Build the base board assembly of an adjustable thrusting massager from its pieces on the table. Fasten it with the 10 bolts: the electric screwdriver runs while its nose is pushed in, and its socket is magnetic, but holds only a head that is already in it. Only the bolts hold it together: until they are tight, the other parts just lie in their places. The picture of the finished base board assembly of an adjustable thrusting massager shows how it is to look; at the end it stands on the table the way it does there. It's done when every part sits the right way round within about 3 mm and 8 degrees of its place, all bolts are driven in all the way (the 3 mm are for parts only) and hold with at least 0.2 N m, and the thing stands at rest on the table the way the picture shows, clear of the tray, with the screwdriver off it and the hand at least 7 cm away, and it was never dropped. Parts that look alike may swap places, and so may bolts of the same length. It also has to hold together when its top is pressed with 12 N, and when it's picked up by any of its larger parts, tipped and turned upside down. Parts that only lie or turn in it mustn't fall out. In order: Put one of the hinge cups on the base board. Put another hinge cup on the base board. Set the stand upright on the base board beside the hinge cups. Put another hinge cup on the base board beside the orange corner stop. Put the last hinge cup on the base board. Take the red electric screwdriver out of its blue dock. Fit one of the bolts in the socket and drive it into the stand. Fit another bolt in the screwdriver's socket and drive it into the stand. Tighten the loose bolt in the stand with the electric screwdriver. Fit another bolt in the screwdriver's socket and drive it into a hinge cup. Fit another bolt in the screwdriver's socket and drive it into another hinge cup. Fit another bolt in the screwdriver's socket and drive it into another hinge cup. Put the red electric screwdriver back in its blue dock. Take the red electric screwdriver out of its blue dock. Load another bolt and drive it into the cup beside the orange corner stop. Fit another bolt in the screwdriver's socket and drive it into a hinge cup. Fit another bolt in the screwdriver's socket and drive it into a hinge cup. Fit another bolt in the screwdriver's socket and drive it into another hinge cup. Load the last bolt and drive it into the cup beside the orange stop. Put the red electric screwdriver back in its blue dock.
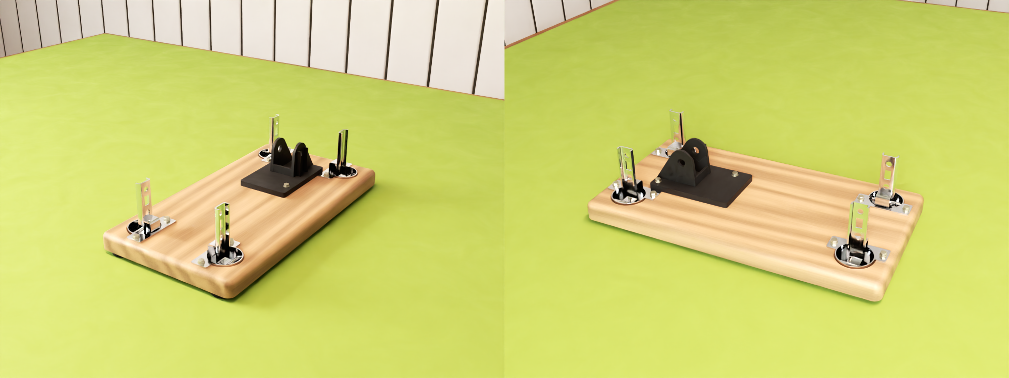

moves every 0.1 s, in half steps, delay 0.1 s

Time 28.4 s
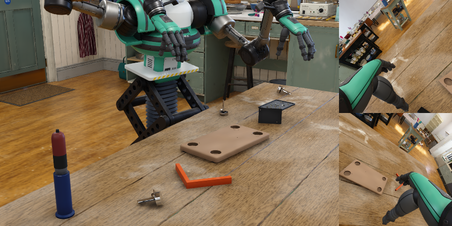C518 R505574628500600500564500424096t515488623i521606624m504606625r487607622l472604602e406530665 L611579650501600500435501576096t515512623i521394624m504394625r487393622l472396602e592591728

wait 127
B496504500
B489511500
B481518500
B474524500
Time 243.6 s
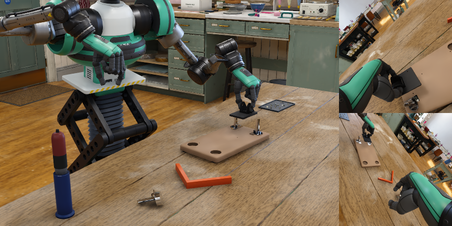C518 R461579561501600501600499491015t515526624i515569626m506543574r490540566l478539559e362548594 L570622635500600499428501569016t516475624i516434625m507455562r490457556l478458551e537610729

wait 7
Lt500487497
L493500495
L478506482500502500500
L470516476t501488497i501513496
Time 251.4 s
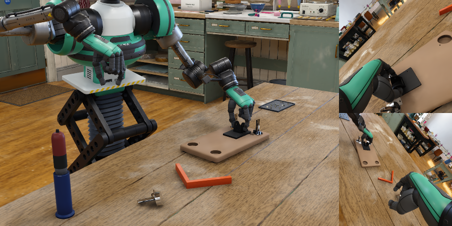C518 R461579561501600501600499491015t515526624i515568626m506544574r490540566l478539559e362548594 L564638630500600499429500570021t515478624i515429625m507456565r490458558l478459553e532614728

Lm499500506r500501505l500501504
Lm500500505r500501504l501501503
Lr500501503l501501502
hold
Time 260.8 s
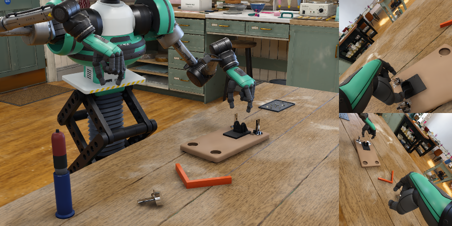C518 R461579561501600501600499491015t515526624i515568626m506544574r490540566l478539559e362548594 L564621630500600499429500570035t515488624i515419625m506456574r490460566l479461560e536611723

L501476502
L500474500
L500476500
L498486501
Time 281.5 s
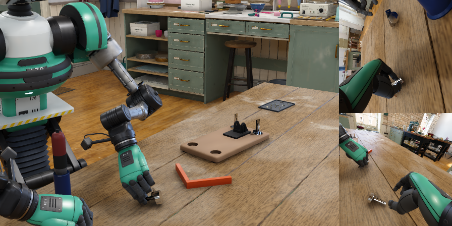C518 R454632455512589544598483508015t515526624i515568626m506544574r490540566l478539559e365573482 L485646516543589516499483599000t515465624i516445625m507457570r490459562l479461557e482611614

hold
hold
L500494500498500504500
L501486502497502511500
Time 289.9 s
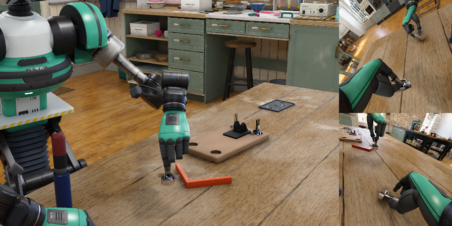C518 R453644464511589544598483509013t515527624i515567626m506544574r490540566l478539559e361578484 L501623515501600500507500600000t515462624i517449625m507456566r490458558l478459553e491602617

R501510502
R500508500
R500506500
R500504500
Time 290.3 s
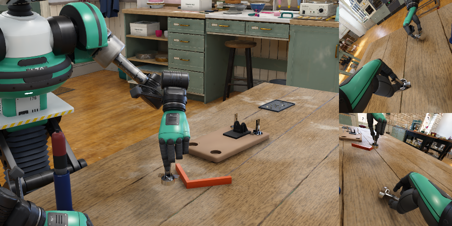C518 R453646464511589544598483509013t515527624i515567626m506544574r490540566l478539559e362579484 L501623515501600500507500600000t515462624i517449625m507456566r490458558l478459553e491602617

R500506500500498500500
R500506500
R500498500500500500500
hold
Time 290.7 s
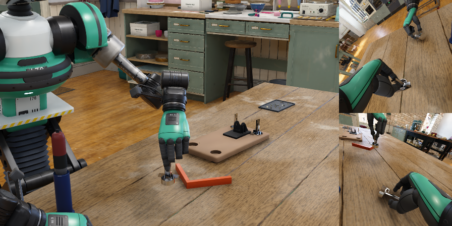C518 R453647464511589544598483510013t516527624i515567626m506544574r490540566l478539559e363580484 L501623516501600500507500600000t515462624i517449625m507456566r490458558l478459553e491602617

hold
R501500502
hold
hold
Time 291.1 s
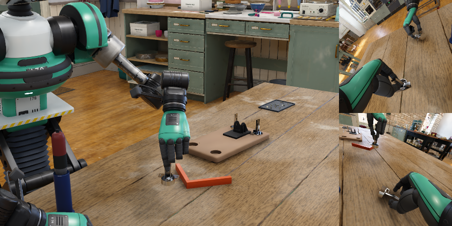C518 R453646464511589544598483510013t515527624i515567626m506544574r490540566l478539559e363580484 L501623515501600500507500600000t515462624i517449625m507456566r490458558l478459553e491602617

hold
Rt500504500i500495500
Rt500505500i500494500
Ri500494500
Rt500504500i501494500
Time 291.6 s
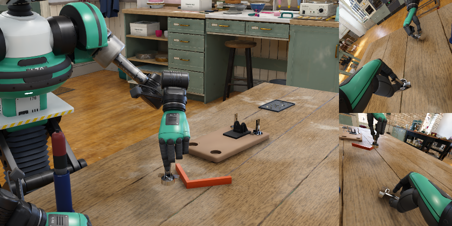C518 R453646464511589544598483510007t515531624i515562626m506544574r490540566l478539559e363580484 L501623515501600500507500600000t515462624i517449625m507456566r490458558l478459553e491602617

Rt500504500i501494500
Rt500504500i501494500
Rt500501500i500497499
Rt500503499i500496498m500500499r500500499l500500499
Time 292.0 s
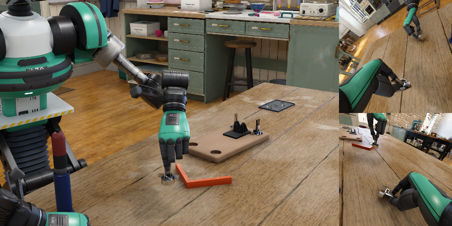C518 R453646464511589544598483510002t515534625i516557627m506544574r490540566l478539559e363580484 L501623515501600500507500600000t515462624i517449625m507456566r490458558l478459553e491602617

Rm500500498r500500498l500500498
Rt500505499i501495499m500500497r500500497
Rl501501498
Rm500500498
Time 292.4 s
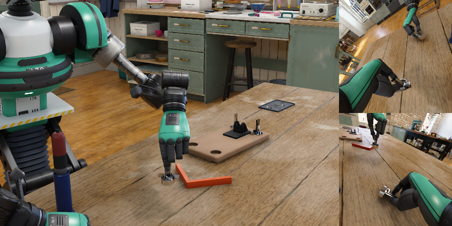C518 R453646464511589544598483510000t515535624i516556626m506544571r490541563l478539558e363580484 L501623515501600500507500600000t515462624i517449625m507456566r490458558l478459553e491602617

hold
hold
Rr500500499
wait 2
R500496500496500500500
R501488502489498501500
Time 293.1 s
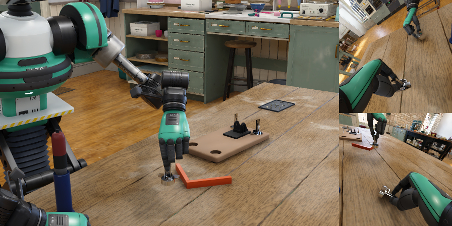C518 R453646464511589544598483510000t515535625i516556626m506544570r490540562l479540556e363580484 L501623515501600500507500600000t515462624i517449625m507456566r490458558l478459553e491602617

R500482504486498503500
R499476510484498504500t500503499
R498474517483496503500
R501476522483492503500
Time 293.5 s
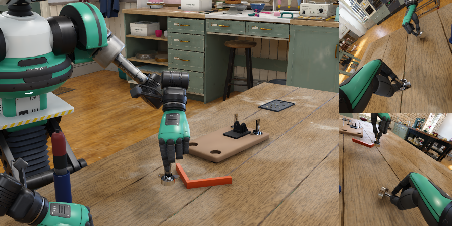C518 R453643465508594534598487513000t515538624i517553625m506544570r490540562l479540556e359576483 L501623515501600500507500600000t515462624i517449625m507456566r490458558l478459553e491602617

R502480524483486503500
R502484524483482503500t501501500
R499488523486480503500
R500488525485478502500
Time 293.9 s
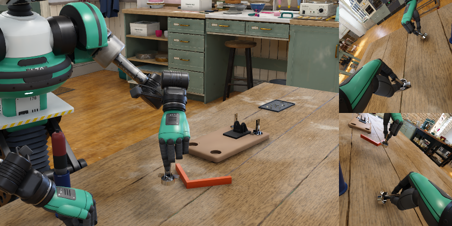C518 R453639470504597523596491525000t515538624i517553625m506544570r490540562l479540556e356572481 L501623515501600500507500600000t515462624i517449625m507456566r490458558l478459553e491602617

R500490528484476500500
R496494530484476500500
R493496529484476500500t499501499i500497499e498484497
R492500527484478500500
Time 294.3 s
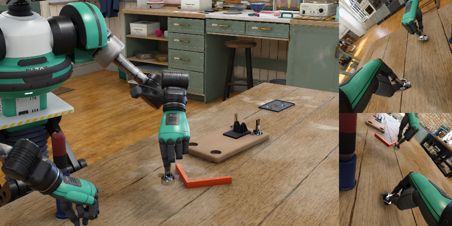C518 R453638475500599512591495542000t516538624i517553625m506544570r490540562l479540556e356570481 L501623515501600500507500600000t515462624i517449625m507456566r490458558l478459553e491602617

R491502524486480499500
R491504521488486500500t500502500
R492502514490490499500
hold
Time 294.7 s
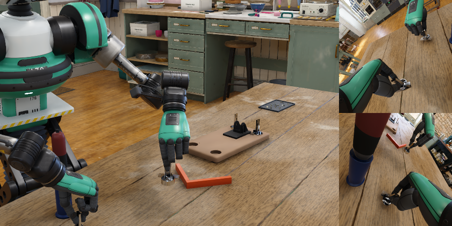C518 R451639479500600501585499553000t515537624i517552625m506544570r490540562l479540556e354567480 L501623515501600500507500600000t515462624i517449625m507456566r490458558l478459553e491602617

hold
hold
hold
hold
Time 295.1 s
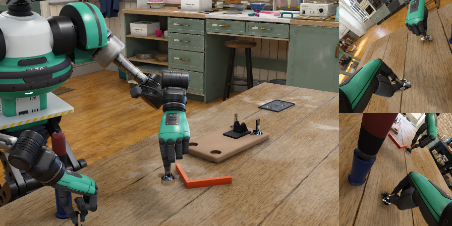C518 R451639479500600500584500554000t515537624i517552625m506544570r490540562l479540556e354567480 L501623515501600500507500600000t515462624i517449625m507456566r490458558l478459553e491602617

hold
Rt501504499i501496499m500500499r499501499l500500499
R501498502t501505498i501495498m500500497r499501498l500500498
R501494502t500505498r500501498l500500498
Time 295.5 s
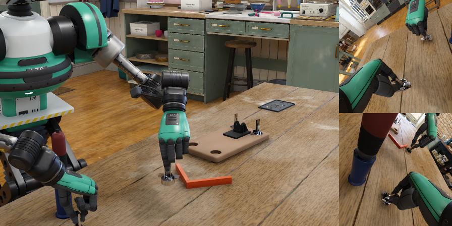C518 R451639479500600500584500554000t515538624i517552625m506544569r490541561l479540556e354567480 L501623515501600500507500600000t515462624i517449625m507456566r490458558l478459553e491602617

R501492502m500500497r500501498l500500498
R500480500r500501498l500501498
R500466500
R500454500
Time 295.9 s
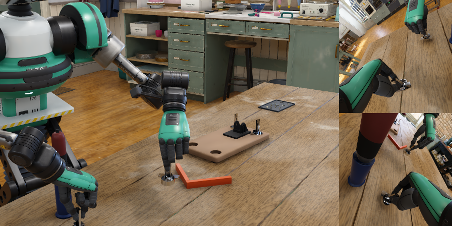C518 R451636480500600500584500554000t515538624i517551625m507544566r490542559l479541553e354566480 L501623515501600500507500600000t515462624i517449625m507456566r490458558l478459553e491602617

R500448500
R500448500e494474497
R500458500
R500472500m500501499
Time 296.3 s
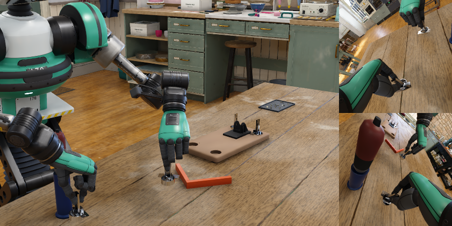C518 R451626480500600500584500554000t515538623i517551625m507544566r490542558l479541553e352562479 L501623515501600500507500600000t515462624i517449625m507456566r490458558l478459553e491602617

hold
hold
hold
hold
hold
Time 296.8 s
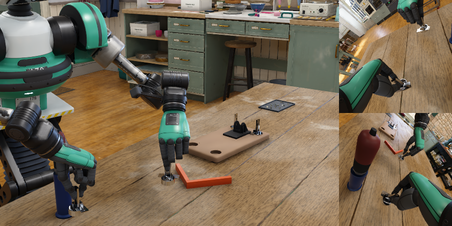C518 R451623479500600500584500554000t515538623i517551625m507545565r490542558l479541553e352561479 L501623515501600500507500600000t515462624i517449625m507456566r490458558l478459553e491602617

hold
Rt501505499
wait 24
R498496501 L500496500
R499478503 L500484500
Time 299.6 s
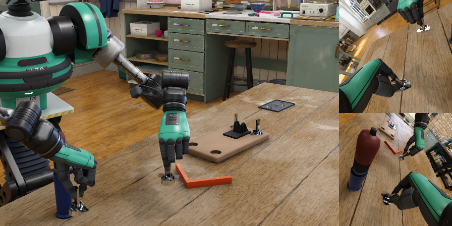C518 R451623479500600500584500554000t515538624i517552625m507545565r490542558l479541553e352561479 L501623515501600500507500600000t515462624i517449625m507456566r490458558l478459553e491602617

R499456503 L497468499
R501430502 L497460499
R500412500e497464499 L498464501
R500402500 L499476503
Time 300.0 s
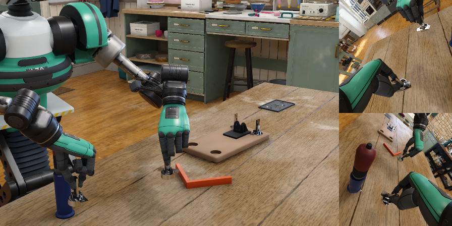C518 R451615480500600500584500554000t515538624i517552625m507545565r490542558l479541553e351558479 L501618515501600500507500600000t515462624i517449625m507456566r490458558l478459553e492601616

R498400501
R498404501
R500406500e505462502
R501424502
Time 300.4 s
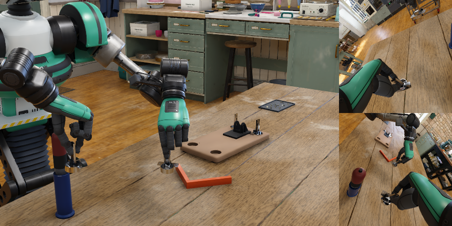C518 R451594480500600500584500554000t515538624i517552625m507545565r490542558l479541553e350550479 L501615516501600500507500600000t515462624i517449625m507456566r490458558l478459553e493600616

R499446503
R500470500
R500488500
hold
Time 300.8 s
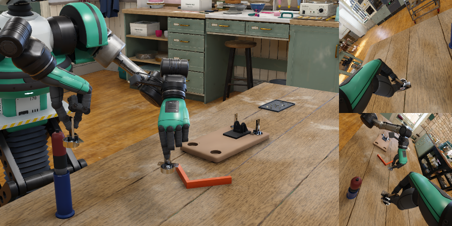C518 R451582480500600500584500554000t515538624i517552625m507545565r490542558l479541553e351546479 L501615516501600500507500600000t515462624i517449625m507456566r490458558l478459553e493600615

hold
hold
hold
B498503500
B496508500
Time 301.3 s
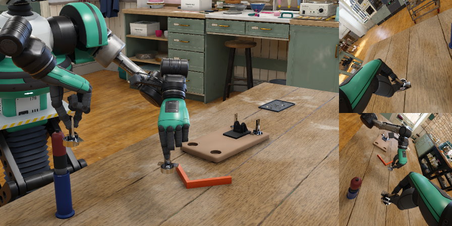C518 R451582480500600500584500554000t515538624i517552625m507545565r490542558l479541553e351545479 L501615516501600500507500600000t515462624i517449625m507456566r490458558l478459553e493600615

L501498502 B492514499
B489520499
B486526498
B484531498
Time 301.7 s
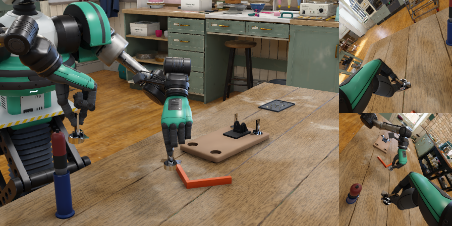C518 R453582487500600500584500554000t515538624i517552625m507545565r490542558l479541553e353545485 L503615522501600500507500600000t515462624i517449625m507456566r490458558l478459553e495600621

B481536498
B479540498
Ri500496499 B476543498
B475546498
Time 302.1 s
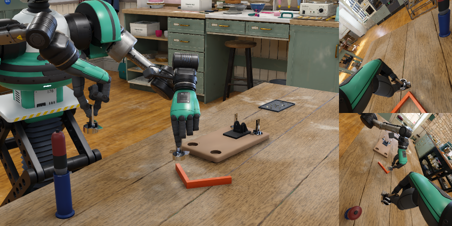C518 R459582503500600500585500553000t515539624i517552625m507545565r490542558l479541553e359545501 L509615538501600500507500600000t515462624i517449625m507456566r490458558l478459553e502600636

Ri501495499 B474548497
B473550497
B472551497
Rt500506498i501494498 B473551497
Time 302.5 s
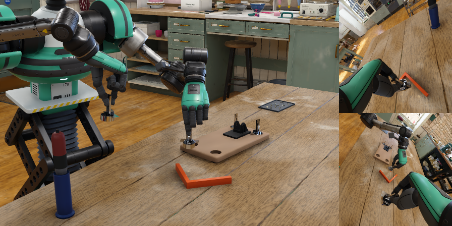C518 R467582525500600500585500553000t515538624i517552625m507545565r490542558l479541553e366545523 L517615559501600500508500600000t515462624i517449625m507456566r490458558l478459553e510600656

B474550497
B474548498
B475546498
B477543498
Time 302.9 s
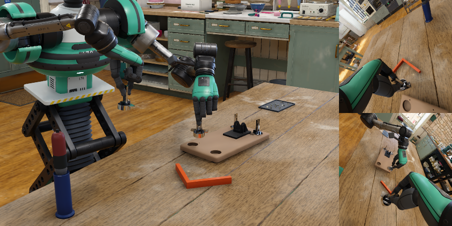C518 R475582546500600500585500552000t515539624i517551625m507545565r490542558l479541553e375545545 L526615580501600500509500600000t515462624i517449625m507456566r490458558l478459553e519600678

B479539498
B481535498
B483530498
B486525498
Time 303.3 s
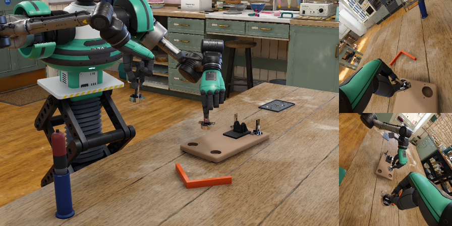C518 R481582563500600500586500552000t515539624i517551625m507545565r490542558l479541553e381545563 L532615597501600500510500600000t515462624i517449625m507456566r490458558l478459553e527600695

B489520499
B493514499
B496508500
Rt501506498
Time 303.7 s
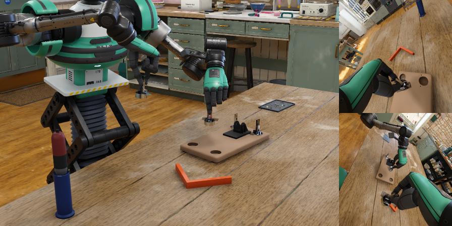C518 R484582571500600500586500551000t515539624i517551625m507545565r490542558l479541553e384545573 L535615605501600500510500600000t515462624i517449625m507456566r490458558l478459553e531600704

hold
hold
hold
hold
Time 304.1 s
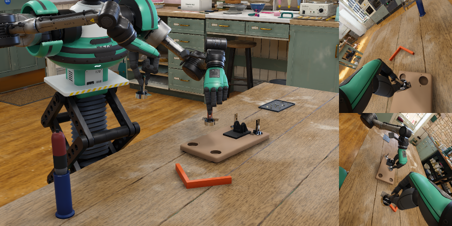C518 R484582571500600500586500551000t515539624i517551625m507545565r490542558l479541553e385545574 L535615604501600500510500600000t515462624i517449625m507456566r490458558l478459553e531600705

hold
hold
hold
hold
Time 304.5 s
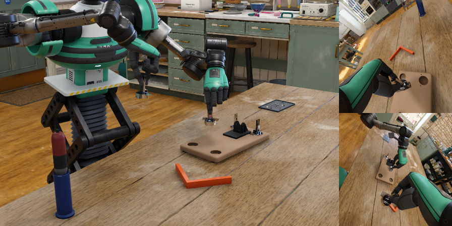C518 R485582571500600500586500551000t515539624i517551625m507545565r490542558l479541553e385545574 L536615605501600500510500600000t515462624i517449625m507456566r490458558l478459553e531600705

hold
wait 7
Rt501505499
hold
hold
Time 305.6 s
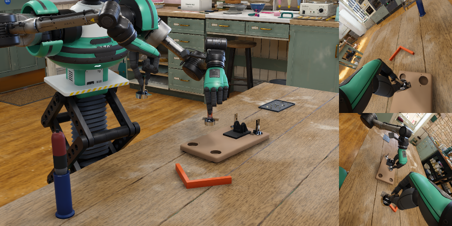C518 R484582571500600500586500551000t515538624i517551625m507545565r490542558l479541553e385545573 L536615604501600500510500600000t515462624i517449625m507456566r490458558l478459553e531600705

Rt501506498
hold
hold
hold
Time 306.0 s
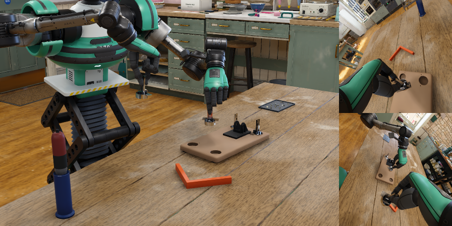C518 R484582571500600500586500551000t515538624i517551625m507545565r490542558l479541553e385545573 L536615604501600500510500600000t515462624i517449625m507456566r490458558l478459553e531600705

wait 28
Li501505498
hold
hold
hold
hold
hold
hold
hold
hold
hold
L500498500500498500500
